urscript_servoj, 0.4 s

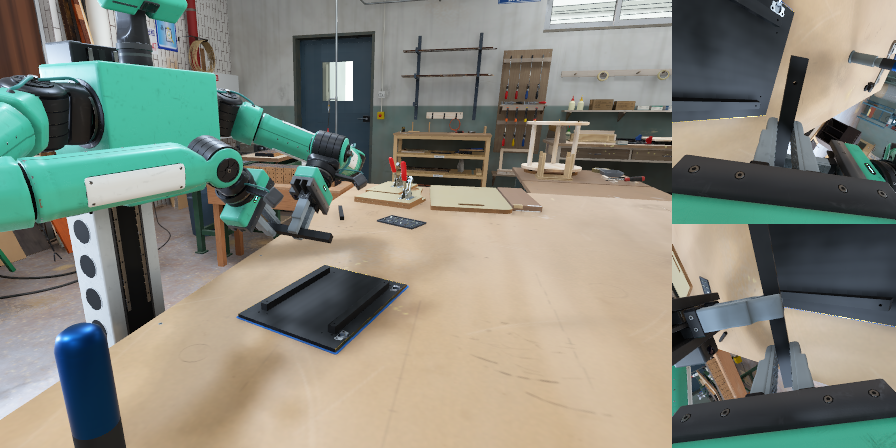R joints 71 50 -81 126 -88 49 -111, 450 -47 163, 0 71 -70, 0 -70 -71, 14. L joints 63 33 -70 113 84 -60 -105, 504 -37 158, 1 -70 -71, 5 -71 70, 16. Torso joints 580. Base. Camera 913 -687 391, -43 86 -28, 90 44 0
servoj([1.2471, 0.8795, -1.4072, 2.2009, -1.5423, 0.8627, -1.9321]) # right
rq_move(221) # right
servoj([1.1056, 0.5785, -1.2163, 1.9806, 1.4596, -1.0450, -1.8342]) # left
rq_move(218) # left
set_torso([0.580])
set_base([0.000, 0.000, 0.0000])

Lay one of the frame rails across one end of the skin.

servoj([1.2469, 0.8798, -1.4067, 2.2011, -1.5408, 0.8626, -1.9327]) # right
rq_move(180) # right
servoj([1.1058, 0.5792, -1.2157, 1.9799, 1.4611, -1.0454, -1.8359]) # left
rq_move(255) # left
set_base([0.000, 0.000, 0.0002])
